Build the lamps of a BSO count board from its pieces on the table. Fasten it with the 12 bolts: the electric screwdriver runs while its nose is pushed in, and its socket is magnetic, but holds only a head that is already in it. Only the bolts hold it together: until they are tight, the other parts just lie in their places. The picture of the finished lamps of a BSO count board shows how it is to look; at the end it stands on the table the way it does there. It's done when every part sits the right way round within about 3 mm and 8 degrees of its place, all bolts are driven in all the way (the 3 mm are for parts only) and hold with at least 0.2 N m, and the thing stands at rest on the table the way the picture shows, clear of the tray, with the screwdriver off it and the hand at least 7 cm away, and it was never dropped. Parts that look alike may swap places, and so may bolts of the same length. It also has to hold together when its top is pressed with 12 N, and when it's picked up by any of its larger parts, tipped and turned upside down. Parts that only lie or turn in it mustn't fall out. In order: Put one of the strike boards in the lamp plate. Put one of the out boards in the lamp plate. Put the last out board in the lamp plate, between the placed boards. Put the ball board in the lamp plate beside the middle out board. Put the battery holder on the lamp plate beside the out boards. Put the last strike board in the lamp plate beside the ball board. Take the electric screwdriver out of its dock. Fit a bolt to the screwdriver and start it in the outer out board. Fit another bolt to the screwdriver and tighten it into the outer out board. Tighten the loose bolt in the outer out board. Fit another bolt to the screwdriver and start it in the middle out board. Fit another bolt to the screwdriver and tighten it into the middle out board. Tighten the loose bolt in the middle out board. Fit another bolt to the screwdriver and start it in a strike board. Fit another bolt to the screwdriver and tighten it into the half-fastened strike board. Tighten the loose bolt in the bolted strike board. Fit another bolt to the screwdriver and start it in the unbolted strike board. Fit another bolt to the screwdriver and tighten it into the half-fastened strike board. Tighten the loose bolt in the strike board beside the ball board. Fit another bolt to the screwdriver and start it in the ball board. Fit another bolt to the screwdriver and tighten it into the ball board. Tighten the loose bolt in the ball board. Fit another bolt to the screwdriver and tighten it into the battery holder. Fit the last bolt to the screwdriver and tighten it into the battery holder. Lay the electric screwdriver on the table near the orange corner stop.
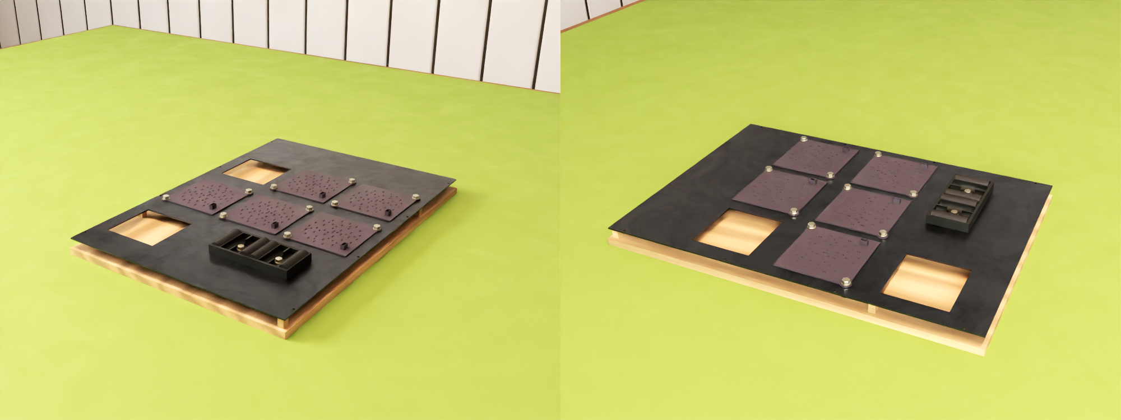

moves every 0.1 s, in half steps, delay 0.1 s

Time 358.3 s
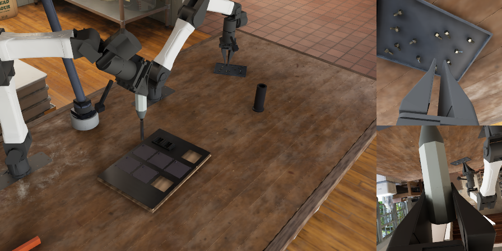C537 R469659505548561563423495564034 L549712650490599494401490491011

L488498507506452500500
L486498507506450501500
L485498509504450501500
L485498509504450501500
L487500509506452500500
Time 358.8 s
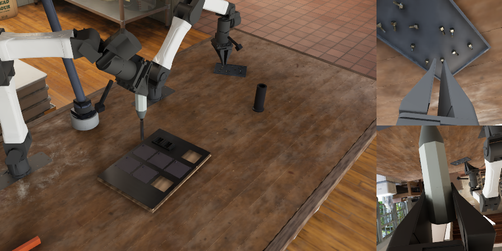C537 R469659505548561563423495564034 L546713651490599494411488457011

L488498507506454500500
L490498506506458500500
L492496506504466499500
L492496506502476499500
L495494505502484499500
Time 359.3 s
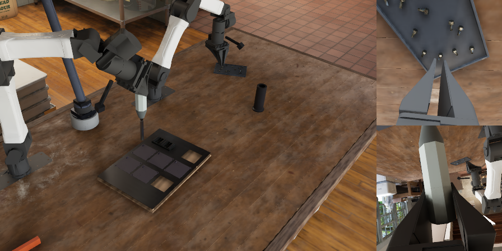C537 R469659505548561563423495564034 L544714652491599494426489434011

hold
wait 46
L501494502
L500500502502498499500
L500502502
L500502502502496499500
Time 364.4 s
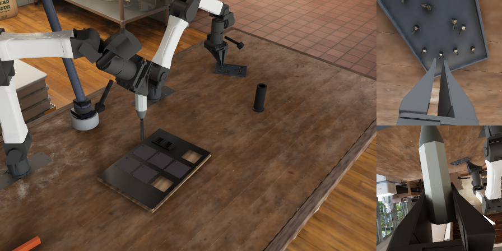C537 R469659505548561563423495564034 L544715652490599494428489432011

L501500502504494499500
L500502500504494499500
L500504500
L500504500503496497500
hold
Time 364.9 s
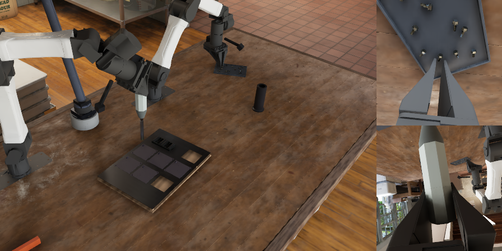C537 R469659505548561563423495564034 L544717652491599494430490430011

L502500500502498499500
hold
hold
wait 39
L502500500502498499497
hold
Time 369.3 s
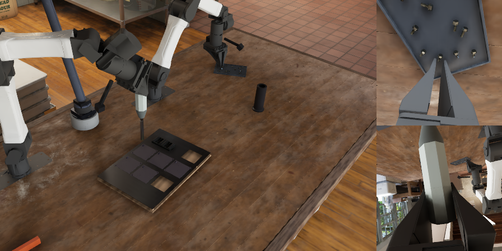C537 R469659505548561563423495564034 L544717652491599495430490430010

L501500502502498499497
hold
hold
hold
hold
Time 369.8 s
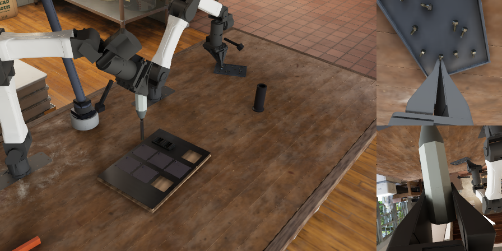C537 R469659505548561563423495564034 L544717652491599495430490429002

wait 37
R515460508 L501498502
R513448507507498481500 L501490502499500498500
R513430505510498478500 L504478501497504497500
R519410513516496471500 L509458488493512494500
R529396518520494462500 L513444472490520491500
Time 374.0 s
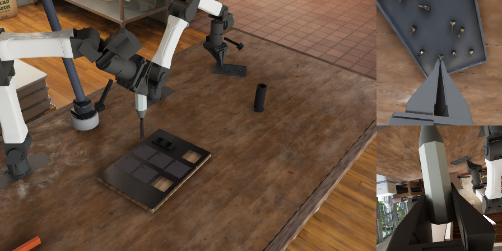C537 R469657505549560564423494564034 L544714651492599493428489431002

R537398524526494455500 L507446442482526491500
R544402530531492452500 L499452413477532492500
R551412536533488451500 L501456393475536492500
R550426540530486454500 L499462382475536492500
R543436540527484457500 L496468379473536493500
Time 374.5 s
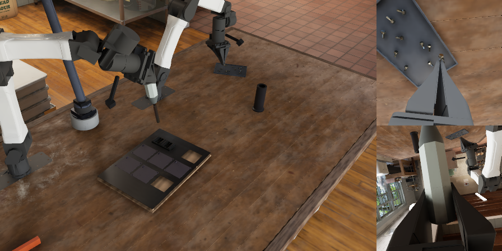C537 R477649510555538574421495561034 L545706634494597478415484451002

R537444540523484460500 L492470378473534493500
R533460533 L487472379470534495500
R528474528509492473500 L483472380472534495500
R521480522506494477500 L477472379470536495500
R516476517 L470472377470536495500
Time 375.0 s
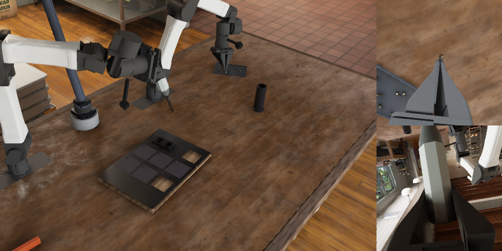C537 R482650515555527579418497557034 L544701609490592461405480477002

R516466510 L461472379472534497500
R515458508 L456474381471534499500
L455476383471532499500
L457480386471532501500
L453484387471532499500
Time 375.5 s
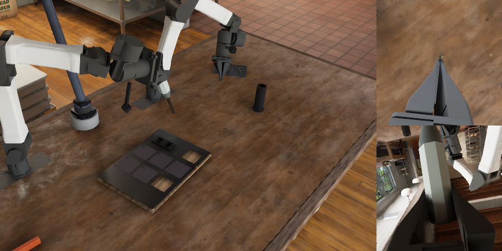C537 R483652515555527579418497557034 L537697585480582446402479504002

L448488388471532499500
L441492392471532501500
L436494393471532501500
L432494394471532501500
L428492393470530503500
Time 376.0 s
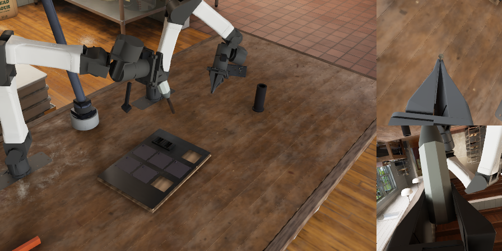C537 R483652515555527579418497557034 L525697562465569437407481531002

L425498398471530507500
L418504403471528509500
L415504406471528509500
L412504407470528511500
L416504410474526512500
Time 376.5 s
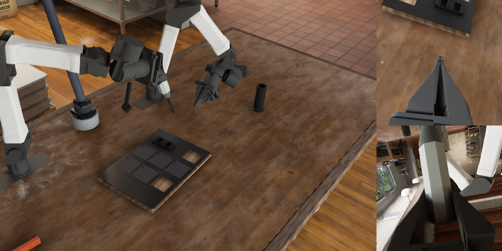C537 R483652515555527579418497557034 L509697541448553433417485553002

L422508418478522515500
L438508437484516514500
L456508456489512512500
L473506475
hold
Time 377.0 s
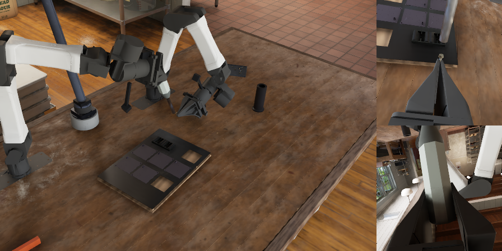C537 R483652515555527579418497557034 L497698529436541435425487565002

hold
hold
hold
hold
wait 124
R509446506 L499498496
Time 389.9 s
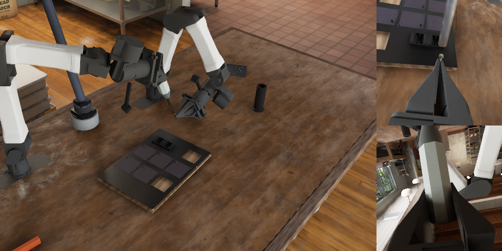C537 R483652515555527579418497557034 L496698529436541435426486565002

R507442506502496476500 L500494494499498504500
L498490491497498505500
R507442506 L496488491496498507500
L495486488496498507500
L494486490496498507500
L494488490
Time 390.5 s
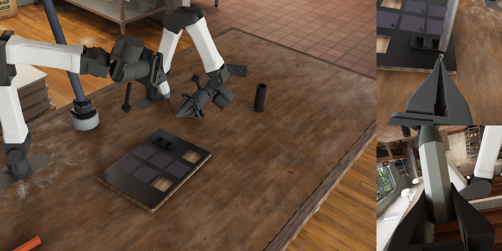C537 R483652515554527579418497557034 L496696527435538434426486565002

L494490490
L496490493500502500500
L498488493501502496500
R505446505502496478500 L501486494502502492500
R505450505501496480500 L503484495504502491500
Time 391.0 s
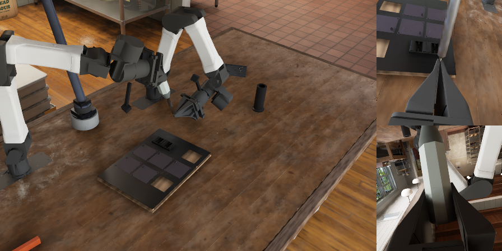C537 R483652515555527579418497557034 L495696526434538435426485566002

R505454505 L503482495507502489500
R505458505503498482500 L503478495507500489500
R505460505502498484500 L503478495507500489500
R503464505502498486500 L502478492504498493500
R503464505 L502480492501498496500
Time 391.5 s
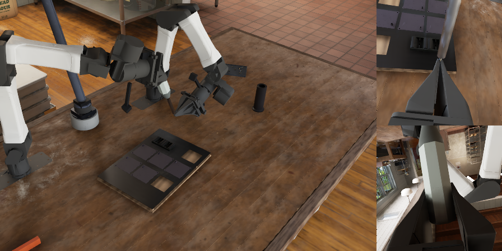C537 R483652515555527579418497557034 L495696527437549440427486566002

R503460505502498484500 L502482492499498498500
R505458505 L502484492
R505456505 L502486492497500497500
R505456505503496482500
hold
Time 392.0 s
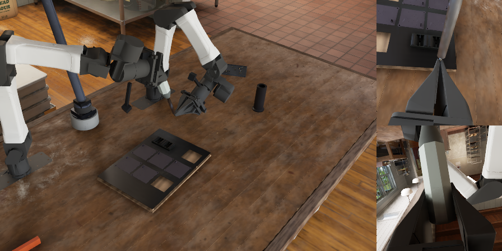C537 R483652515555527579418497557034 L495696527437552442426486566002

hold
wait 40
L502486492496498499510
R505454505 L501488494496498501500
R505452505 L501490496
R506448508502496478500 L500494498498500501500
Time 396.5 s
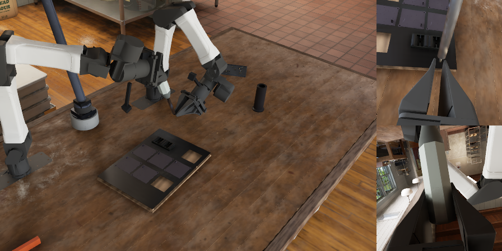C537 R483652515555527579418497557034 L495695527438551441426486566012

L500496500500500500500
R509442506 L504498501
R509440504502496476500 L507500504502500500500
R505432503503496474500 L513500507
R502422500 L518500509502500499500
R500418498503500474500 L511502497
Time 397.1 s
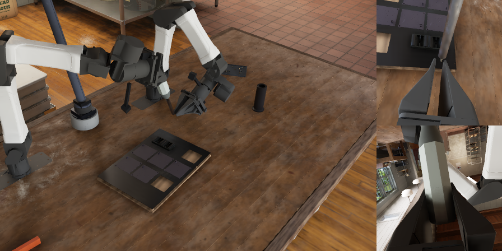C537 R483652515555527579418497558034 L496695528437551441426485566012

R500414492502506478500 L496504474499498496500
R501416488498514483500 L486512449
R500420485497520487500 L475514428494496499500
R503426482496526491500 L471516429
R504434483496532493500 L476516442497498505500
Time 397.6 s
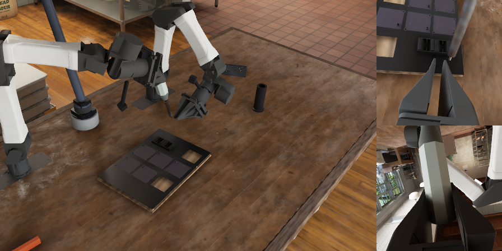C537 R482652511562536570427492568034 L494699518440553440425487565012

R508436485494532492500 L481508460
R510438486493534494500 L487504478498500508500
R513444481493534494500
R516456477493536496500 L494504499
R518464478491536496500
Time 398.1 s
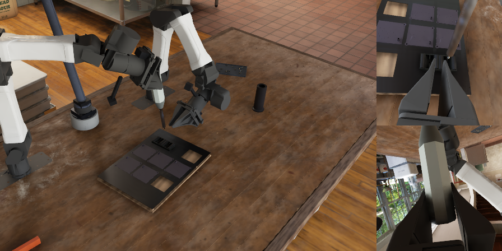C537 R481655506570550551446490584034 L493699513439551439425487565012

R520468480491536496500
R522476485491532494500
R525486490492526492500
R526488496495520488500
R525486500498514485500
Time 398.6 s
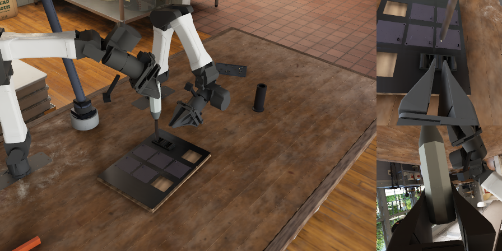C537 R481661501574562528468495595034 L493699513439551439425487565012

R524484504500510484500
R525480506503508482500
R525470506
R527462507
hold
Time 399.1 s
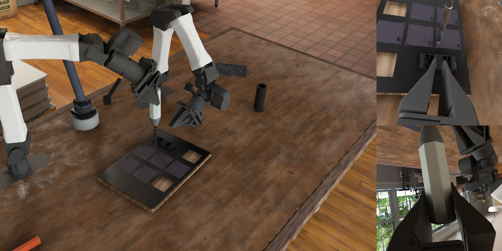C537 R481666501574564522474497597034 L493699513439551439425487565012

hold
hold
hold
hold
hold
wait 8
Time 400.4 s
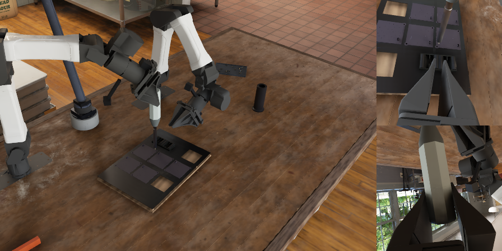C537 R481666501573564522474497597034 L493699513439551439425487565012

hold
hold
hold
hold
hold
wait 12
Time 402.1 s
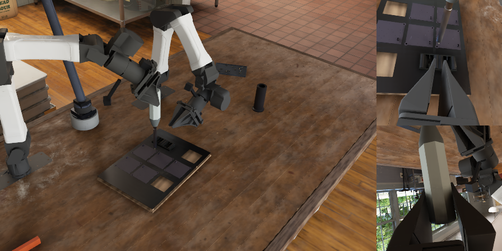C537 R481667501573564522474497597034 L492699513439551439425487565012

hold
hold
hold
hold
hold
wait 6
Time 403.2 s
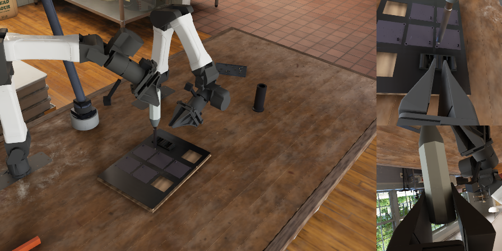C537 R481667501573564522474497597034 L492699513439551439425487565012

hold
hold
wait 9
R527450507
R527452507506502477500
R527454507
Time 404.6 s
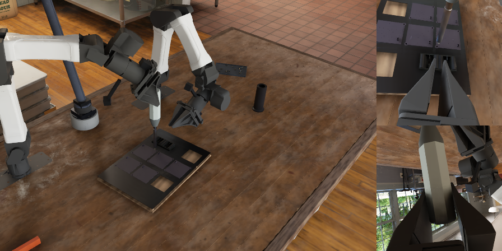C537 R481667501573564522474497597034 L492699513439551439425487565012

R527458507
R527458507
R529456507
R529454507
R529454507
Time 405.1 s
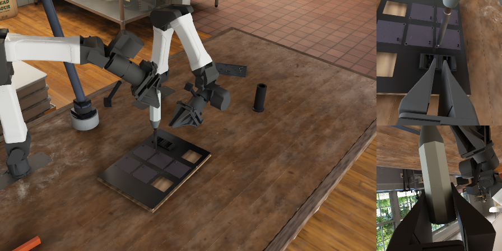C537 R481668501574564522475496597034 L492699513439551439425487565012

hold
R527454507
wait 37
R527448507
R526446504504500476500
hold
R526450503502500478500
R526454503
R526456503
R524460502501500480500
hold
R523462500
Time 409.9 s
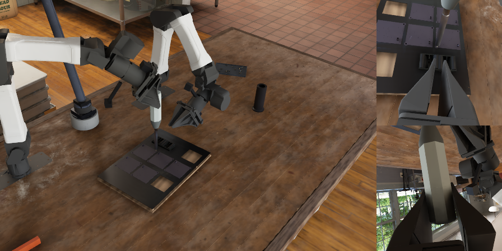C537 R482669501574564521475497597034 L492699513439551440425487565012

hold
hold
R524456502501500480500
hold
R525456500501500480500
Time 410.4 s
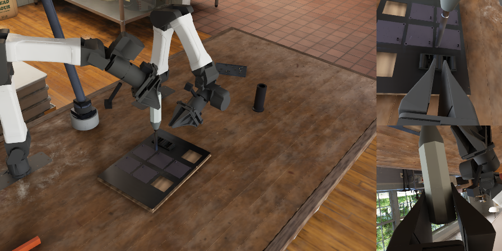C537 R481669501574564521475497597034 L492699513439551440425487565012

hold
hold
hold
hold
hold
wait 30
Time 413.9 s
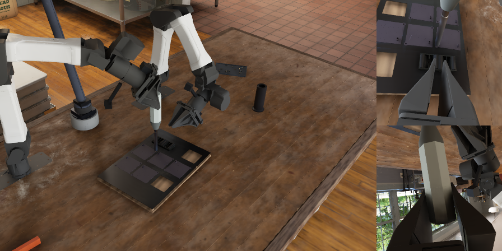C537 R481670501574564521474497597034 L492699513439551440425487565012

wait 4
R524456502
R522456504503500482500
R522458504504500483500
R523460508505498481500
R522460512507498481500
R522462510
R520462509506498483500
R520462509
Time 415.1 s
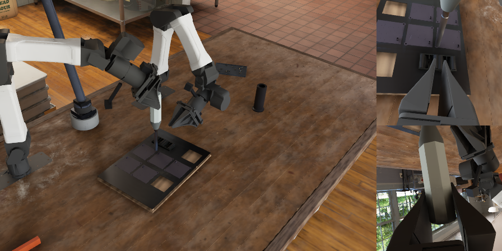C537 R482670501574564522474497597034 L492699513439551440425487565012

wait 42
R520460509
R521452507
R519444505504500483500
R521436505503500480500
R524430504
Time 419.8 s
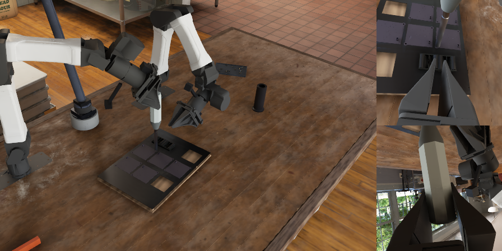C537 R481669501573564522474497596034 L492699513439551440425487565012

R524424504501500480500
R524420504
R522422504499500479500
R522430504
R523440506502500478500
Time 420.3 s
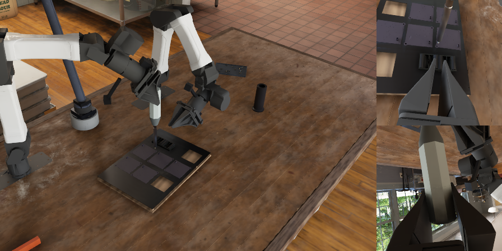C537 R481665501573565521474498597034 L492699513439551440425487565012

R525448506502500476500
hold
R526448504503500474500
hold
hold
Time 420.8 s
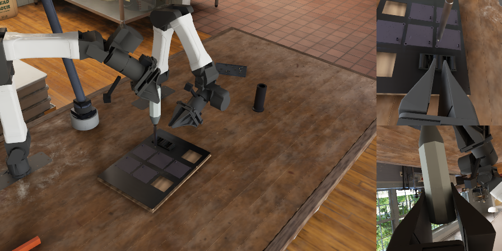C537 R481665501574564521474498597034 L492699513439551440425487565012

hold
hold
hold
hold
hold
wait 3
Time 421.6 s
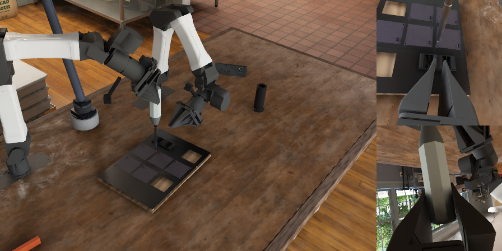C537 R481665501574564521474498597034 L492699513439551440425487565012

hold
hold
hold
hold
hold
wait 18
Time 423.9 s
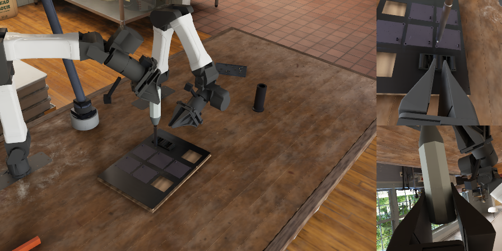C537 R481665501574564521474498597034 L492699513439551440425487565012

hold
hold
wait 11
R524446504504500476500
R525450506506502477500
R525456506
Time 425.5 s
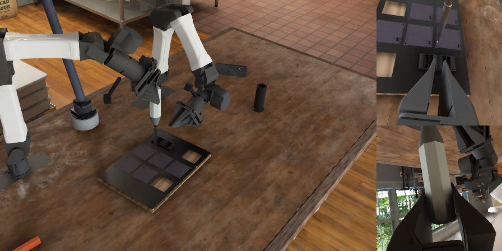C537 R481665501574564521474498597034 L492699513439551440425487565012

R526458504507502479500
R525460506
R525462508
R526464504
R526462504
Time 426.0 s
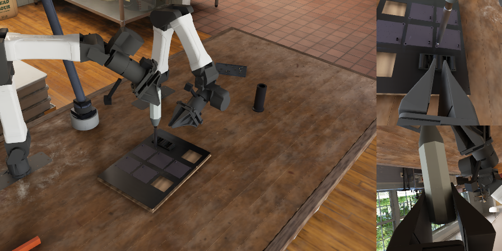C537 R481667501573564521475497597034 L492699513439551440425487565012

R527456507
R527452507
hold
R528450505506502477500
hold
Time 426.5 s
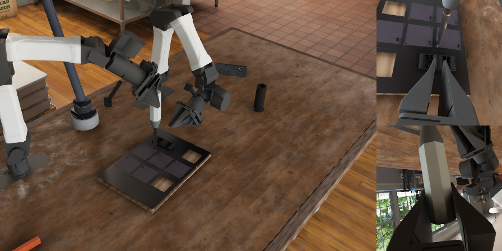C537 R481668501573565521475497597034 L492700513439551440425487565012

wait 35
R525448506
R523442506
R524436504
R522432504504500478500
R522430504
R524428504
R526430504502498476500
